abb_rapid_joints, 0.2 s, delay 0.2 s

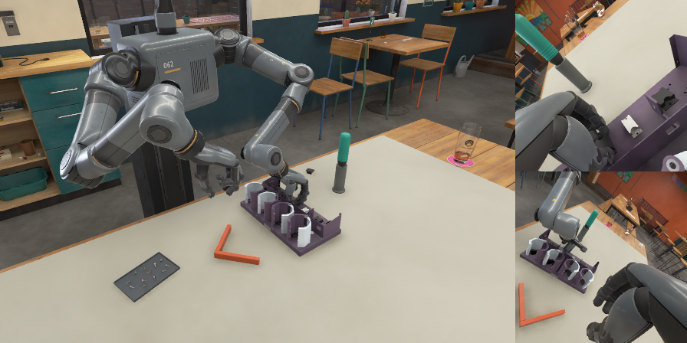R joints 27 45 2 109 82 -100 -34, 540 -261 293, 0 1 -100, 34 94 1, 23, tips 17 27 123, 25 66 125, 6 66 125, -13 40 67. L joints 64 36 -96 102 51 -100 161, 494 114 34, 0 0 -100, -29 -96 0, 18, tips 18 -31 123, 25 -66 125, 6 -66 125, -13 -42 58. Torso joints 682. Base. Camera 1042 -695 731, -57 64 -51, 75 66 -1
T_ROB_R: MoveAbsJ [27.1,45.3,2.0,109.3,82.4,-99.9,-33.6], vmax, fine, tool0;
T_ROB_R: g_MoveTo 23.0;
T_ROB_R: Set_thumb [17.3,26.7,123.4];
T_ROB_R: Set_index [25.3,66.4,124.6];
T_ROB_R: Set_middle [5.6,66.1,124.5];
T_ROB_R: Set_ring [-13.1,40.4,67.0];
T_ROB_L: MoveAbsJ [64.0,36.4,-95.9,102.5,51.5,-99.6,161.4], vmax, fine, tool0;
T_ROB_L: g_MoveTo 17.6;
T_ROB_L: Set_thumb [17.5,-31.5,123.1];
T_ROB_L: Set_index [25.2,-65.7,124.9];
T_ROB_L: Set_middle [5.6,-65.5,124.8];
T_ROB_L: Set_ring [-13.5,-42.4,57.8];
Set_torso [681.8];
Set_base [0.0,0.0,0.0];

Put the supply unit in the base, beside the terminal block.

T_ROB_R: MoveAbsJ [27.2,45.3,1.9,109.2,82.3,-99.9,-33.6], vmax, fine, tool0;
T_ROB_R: g_MoveTo 23.2;
T_ROB_R: Set_thumb [17.2,26.9,123.4];
T_ROB_R: Set_index [24.9,66.9,125.0];
T_ROB_R: Set_middle [5.6,66.2,124.5];
T_ROB_R: Set_ring [-13.3,41.0,66.7];
T_ROB_L: MoveAbsJ [63.8,36.2,-96.0,102.0,51.4,-99.3,161.2], vmax, fine, tool0;
T_ROB_L: g_MoveTo 15.9;
T_ROB_L: Set_thumb [17.5,-31.4,123.1];
T_ROB_L: Set_ring [-13.3,-41.9,58.1];
